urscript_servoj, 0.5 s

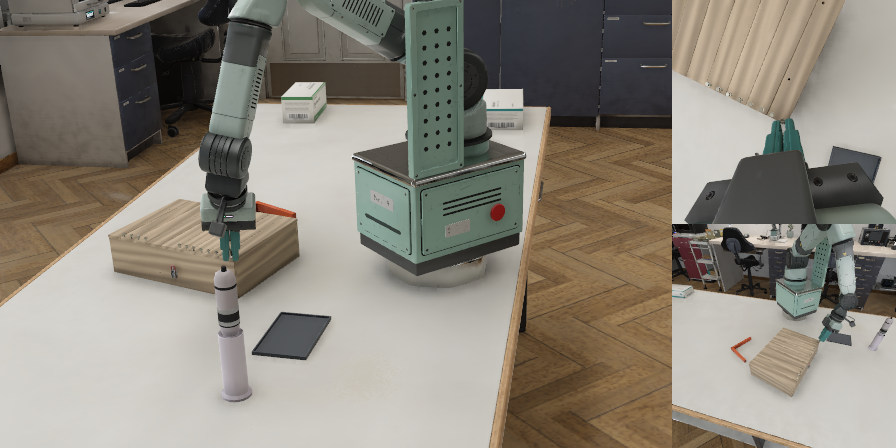R joints -76 48 13 112 -53 38 159, 104 393 103, 33 -10 -94, -44 -90 -6, 6. Camera -1368 1002 772, 81 -46 -37, -51 -86 -5
servoj([-1.3202, 0.8418, 0.2342, 1.9471, -0.9239, 0.6706, 2.7781])
rq_move(238)

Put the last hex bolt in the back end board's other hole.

servoj([-1.3254, 0.8555, 0.2263, 1.9411, -0.9310, 0.6620, 2.7853])
rq_move(255)
